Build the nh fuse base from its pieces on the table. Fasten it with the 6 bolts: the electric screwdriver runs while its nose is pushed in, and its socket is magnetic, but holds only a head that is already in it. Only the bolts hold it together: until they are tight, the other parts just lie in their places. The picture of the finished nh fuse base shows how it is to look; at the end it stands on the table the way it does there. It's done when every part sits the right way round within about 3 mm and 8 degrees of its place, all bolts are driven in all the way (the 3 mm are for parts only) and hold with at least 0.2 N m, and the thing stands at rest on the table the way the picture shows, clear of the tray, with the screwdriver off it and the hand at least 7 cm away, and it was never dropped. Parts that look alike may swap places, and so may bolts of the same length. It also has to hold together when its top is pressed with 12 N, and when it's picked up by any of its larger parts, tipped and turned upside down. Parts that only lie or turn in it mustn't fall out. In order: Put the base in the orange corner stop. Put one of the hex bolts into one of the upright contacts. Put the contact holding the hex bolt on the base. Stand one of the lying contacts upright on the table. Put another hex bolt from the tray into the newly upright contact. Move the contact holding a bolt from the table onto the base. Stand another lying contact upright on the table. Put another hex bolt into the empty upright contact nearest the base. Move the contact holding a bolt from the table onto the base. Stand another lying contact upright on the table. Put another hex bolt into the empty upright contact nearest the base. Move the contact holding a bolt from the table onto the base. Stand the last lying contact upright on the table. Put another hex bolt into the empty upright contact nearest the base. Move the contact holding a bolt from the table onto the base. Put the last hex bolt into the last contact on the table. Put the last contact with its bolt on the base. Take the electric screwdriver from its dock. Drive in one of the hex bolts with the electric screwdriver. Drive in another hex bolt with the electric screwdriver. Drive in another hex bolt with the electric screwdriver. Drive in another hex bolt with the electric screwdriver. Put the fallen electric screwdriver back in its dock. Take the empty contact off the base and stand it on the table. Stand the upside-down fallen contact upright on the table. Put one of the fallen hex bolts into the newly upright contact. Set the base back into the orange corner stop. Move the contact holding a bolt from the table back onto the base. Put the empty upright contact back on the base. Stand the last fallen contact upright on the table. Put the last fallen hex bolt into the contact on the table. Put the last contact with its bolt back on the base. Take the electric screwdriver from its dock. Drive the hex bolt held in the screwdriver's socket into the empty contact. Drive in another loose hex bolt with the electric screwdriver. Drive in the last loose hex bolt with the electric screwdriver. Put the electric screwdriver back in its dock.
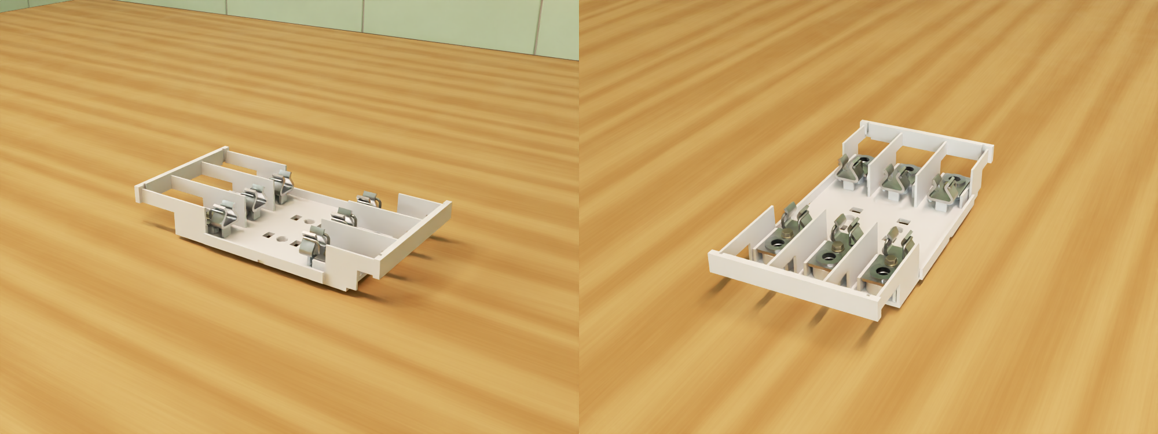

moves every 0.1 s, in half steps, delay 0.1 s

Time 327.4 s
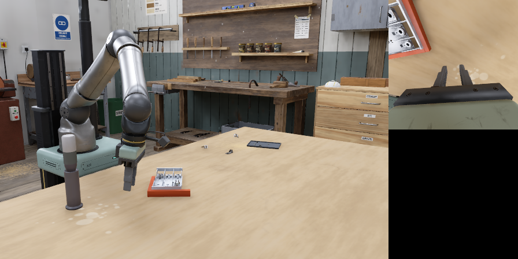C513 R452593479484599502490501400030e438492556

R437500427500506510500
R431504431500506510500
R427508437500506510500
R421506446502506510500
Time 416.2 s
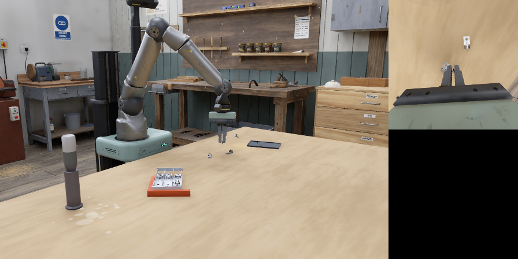C513 R529594611500600495402502522006e463476620

R446510448540494490500
R456512458532496493500
R469516471524496495500
R483520487
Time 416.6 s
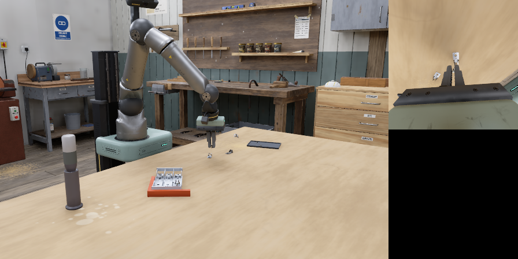C513 R518597601507597522402503519006e449479604

R494522494504500500500
R498516500
R498510498
hold
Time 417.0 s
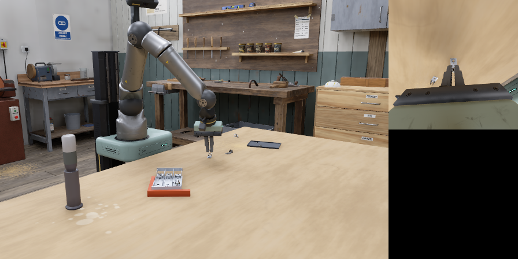C513 R516601600507596525402503518006e448482599

R500504500
hold
hold
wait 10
R500508498500500498500e498506490
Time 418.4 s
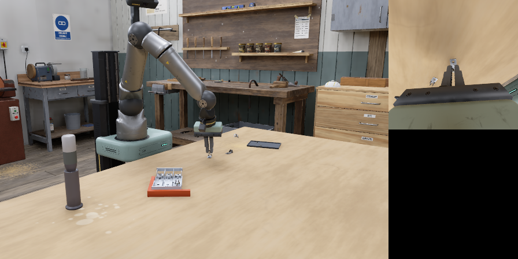C513 R516601600507596525402503518006e448482598

R500518496498500496500
R500520496498500496500
R500510500
R500502500500500498500
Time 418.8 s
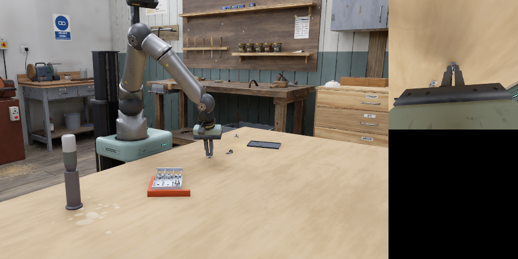C513 R516605599509597524402505518006e448484596

hold
hold
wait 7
B500498502
hold
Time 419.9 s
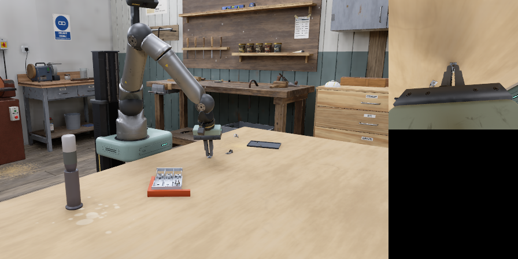C513 R516605599510596524402506518006e448484596

hold
hold
hold
hold
hold
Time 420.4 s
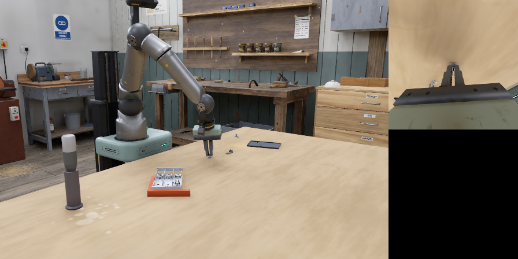C513 R516605599510596524402506518006e448484596

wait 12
R500504500
R500508500
hold
hold
hold
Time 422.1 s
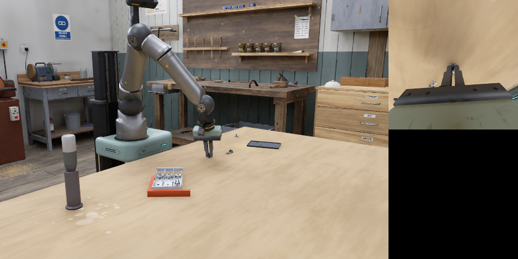C513 R516605599510596524402506518006e448484595

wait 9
R500502500500500500507
hold
hold
hold
R500494500498496500529
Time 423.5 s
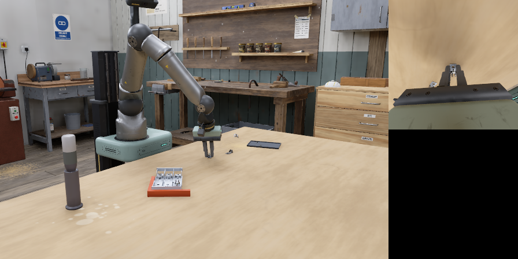C513 R516606599510596525402506518013e448484595

R502482500498486500500
R502478502494470502500
R502486502488444503500
R502494502484422501500
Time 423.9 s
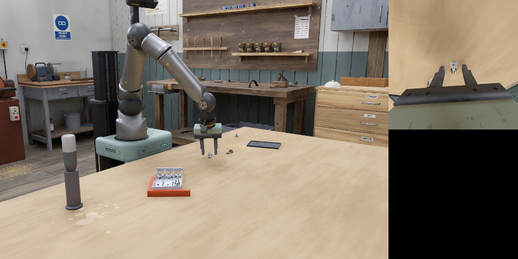C513 R516603599506597523400505506042e448483596

R500498500484416499500
R500498502484414497500
R500498502484414493500
R502496502486416491500
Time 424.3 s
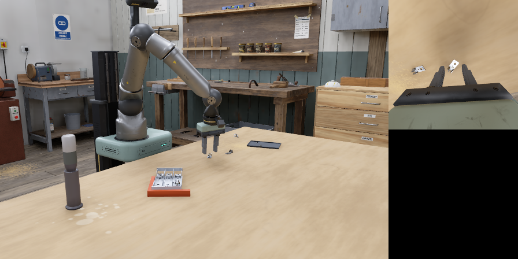C513 R516602600496599511417503445042e451484597

R500496502488422491500
R500498502492432490500
R500498502496450492500
R502500502498468494500
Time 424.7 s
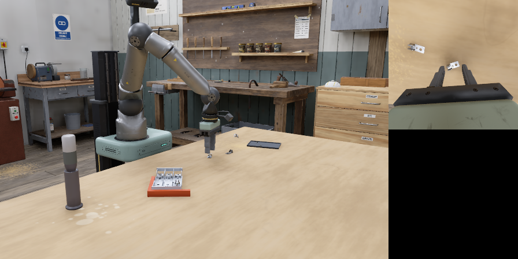C513 R517601600500600501463501407042e448483597

R500500502498480496500
R500500500498490498500
R500500500500494498500
hold
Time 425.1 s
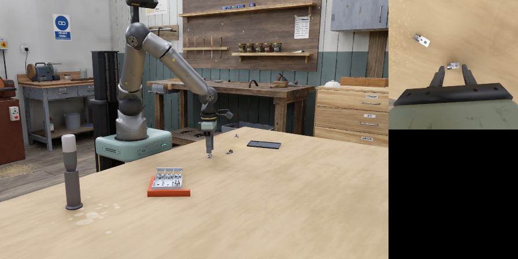C513 R517601600503600499480500402042e446483596

R500500500
hold
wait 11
R500502500
R500514500
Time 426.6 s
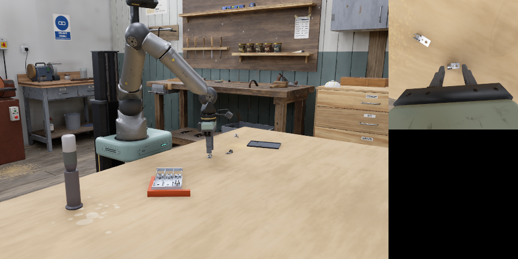C513 R517601600504600499482500402042e446483596

R498530500
R498532500
R500516500
R500504500
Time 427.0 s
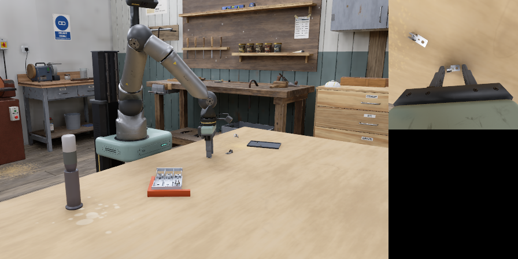C513 R517606600504600499482500402042e449485594

hold
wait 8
R500502500
R500504500
R500504500500500500497
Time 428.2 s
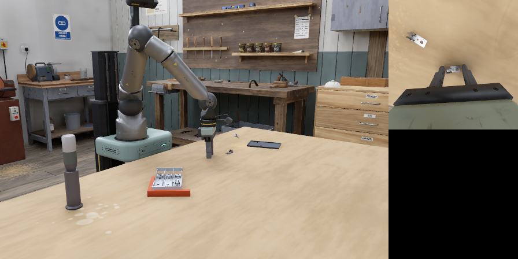C513 R517607600504600499482500402042e449486594

hold
R500504500500500500497
hold
R500504500500500500497
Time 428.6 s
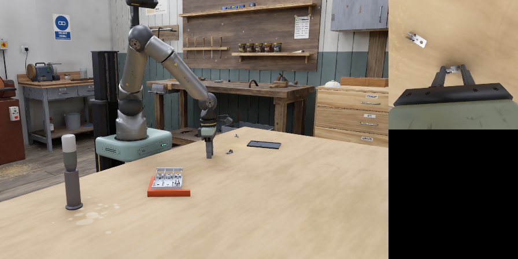C513 R517607600504600499482500402037e449486594

hold
R500504500500500500497
hold
hold
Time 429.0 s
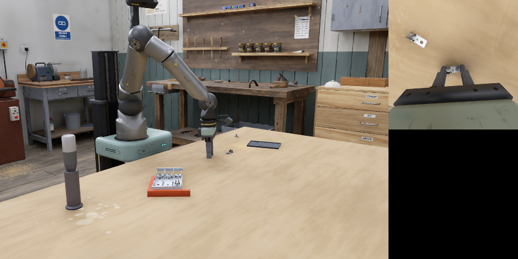C513 R517607600504600499482500402034e449486594

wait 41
R500502500
R498488500
R498468502
R500446504
R504430502
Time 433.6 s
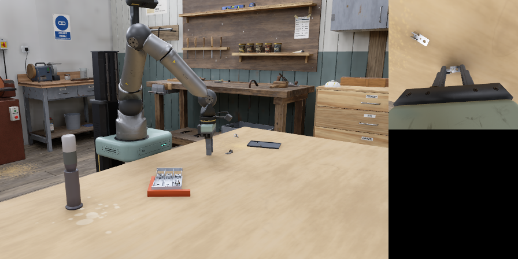C513 R516602601504600499482500402034e447484595

R502422500e457480514
R498418498e448488502
R498426496e452496494
R500438496e463504488
